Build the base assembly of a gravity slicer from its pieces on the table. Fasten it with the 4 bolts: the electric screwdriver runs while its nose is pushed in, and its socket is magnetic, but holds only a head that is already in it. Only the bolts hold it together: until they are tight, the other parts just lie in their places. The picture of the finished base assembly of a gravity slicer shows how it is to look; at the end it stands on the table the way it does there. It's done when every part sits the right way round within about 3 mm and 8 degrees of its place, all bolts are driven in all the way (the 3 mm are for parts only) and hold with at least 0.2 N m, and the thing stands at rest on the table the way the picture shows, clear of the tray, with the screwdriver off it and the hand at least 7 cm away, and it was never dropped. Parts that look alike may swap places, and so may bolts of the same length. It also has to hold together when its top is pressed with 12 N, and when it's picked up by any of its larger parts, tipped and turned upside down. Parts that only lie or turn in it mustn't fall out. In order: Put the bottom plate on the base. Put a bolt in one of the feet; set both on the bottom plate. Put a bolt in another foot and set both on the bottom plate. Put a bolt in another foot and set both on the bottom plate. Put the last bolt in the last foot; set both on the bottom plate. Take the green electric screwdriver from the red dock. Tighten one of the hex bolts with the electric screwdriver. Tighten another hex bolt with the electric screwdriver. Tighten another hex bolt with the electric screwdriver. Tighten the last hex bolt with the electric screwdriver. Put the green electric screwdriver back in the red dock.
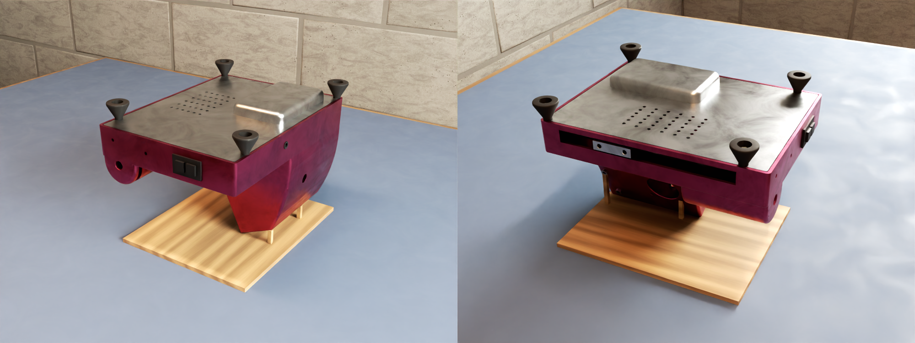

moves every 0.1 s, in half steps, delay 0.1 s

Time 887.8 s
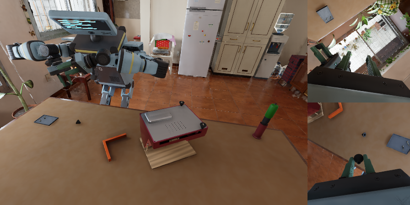C533 R374605457541587472413528459028e282573504 L391573428406530483487423437046e514578458

R494418453481502469500e478500527
R498426452481502469500
R502434451481502469500
R507442449480502467500
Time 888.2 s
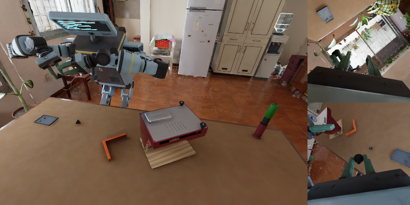C533 R373588447559570460421541455028e278574508 L391573428406530483487423437046e514578458

R512452447480502467500
R518460447481500469500
R527470448481500469500
R535480449482502470500
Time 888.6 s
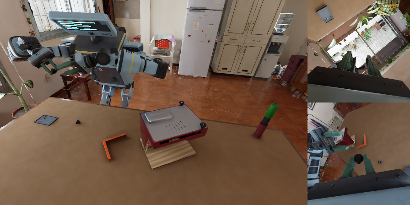C533 R376578436573548451431551449028e279580506 L391573428406530483487423437046e514578458

R539492453486502478500
R540502460490500485500e523516472
R531506471495500491500
R518506482
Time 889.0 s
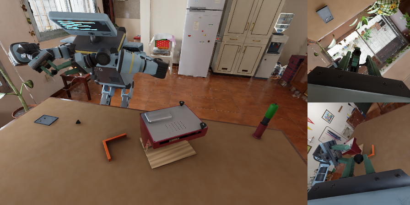C533 R384577426578532447439556444028e284584500 L391573428406530483487423437046e514578458

hold
R502500499
hold
hold
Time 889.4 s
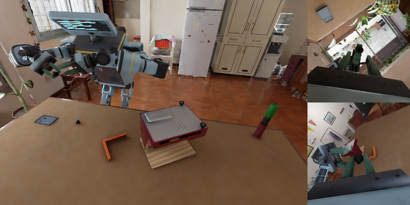C533 R385577425578532447439556444028e285584499 L391573428406530483487423437046e514578458

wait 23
L496502498500500500503
L483506496500498500500
L474508494501498502493
L468508493
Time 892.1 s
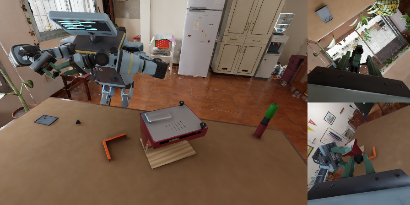C533 R385577425578532447439556444028e285584499 L388574427406530483488424437043e512578456

L471510494
L476508494
L486504496
hold
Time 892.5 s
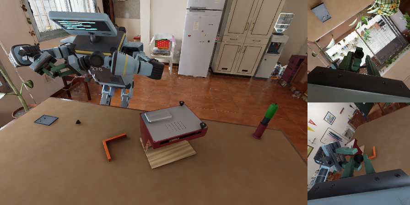C533 R385577425578532447439556444028e285584499 L383576426406529483488424437042e507578454

hold
L500500500500498500460
L500500500500498500460
L500500500500500500461
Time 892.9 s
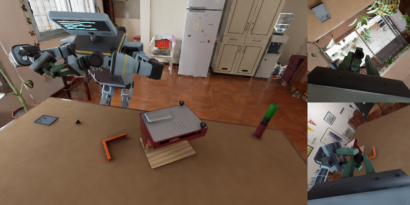C533 R385577425578532447439556444028e285584499 L383576426406529482488424436029e507578454

hold
hold
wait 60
R500500500500500500515
hold
